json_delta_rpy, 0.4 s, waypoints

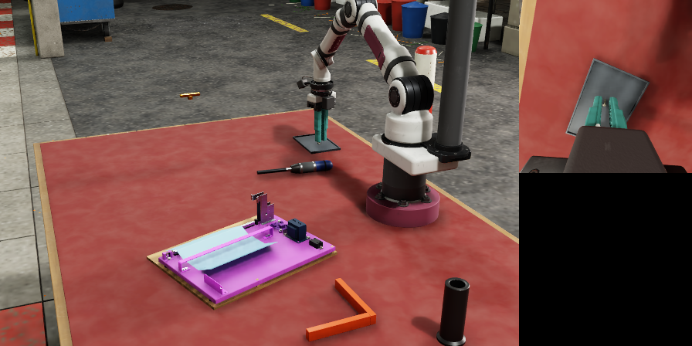R -12 -485 789, 0 0 -100, 96 28 0, 11. Camera 795 1218 1456, -31 -87 -38, -94 34 -2

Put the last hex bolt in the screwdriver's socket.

{"arm": {"position": {"x": 0.1, "y": 1.0, "z": -7.2}, "rotation": {"roll": 0.0, "pitch": 0.0, "yaw": 0.1}, "grip": 0.17}}
